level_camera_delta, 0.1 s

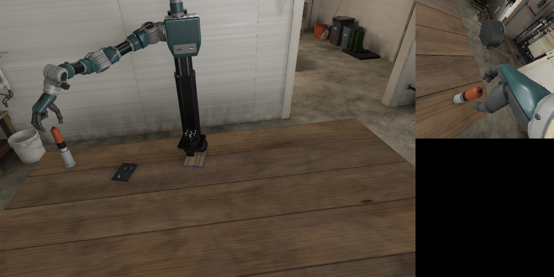R -723 532 965, 0 100 0, -62 0 -78, 62, tips 15 8 125, 23 85 125, 6 85 125, -10 40 66, -21 39 60. Base. Camera 761, -3 56 83, 100 6 0

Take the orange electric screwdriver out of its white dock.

R499530500499500500501t500500500i500500500m500500500r500500500l500500499 B500500500
